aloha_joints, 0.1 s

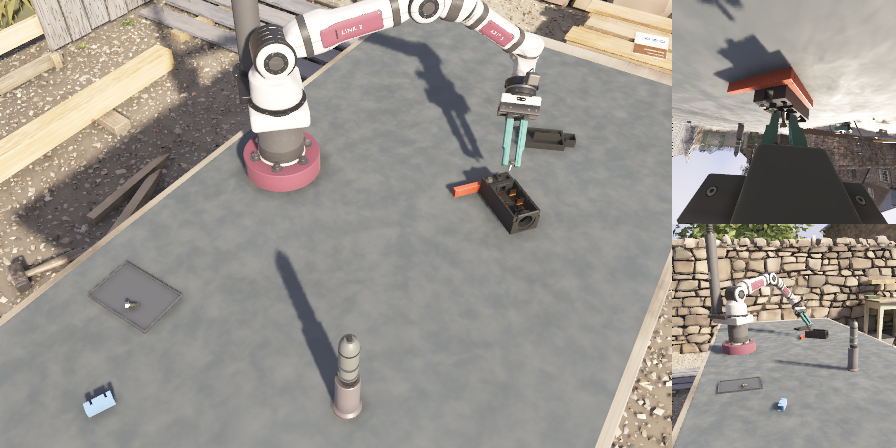R joints -2 70 54 -78 103 -81, 468 -158 77, -29 -73 -62, 93 -37 0, 13. Camera -66 -1007 880, 13 67 -73, 98 -18 0
[-0.034, 1.230, 0.949, -1.360, 1.789, -1.409, 0.17]

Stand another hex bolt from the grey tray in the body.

[-0.036, 1.248, 0.954, -1.367, 1.778, -1.383, 0.00]
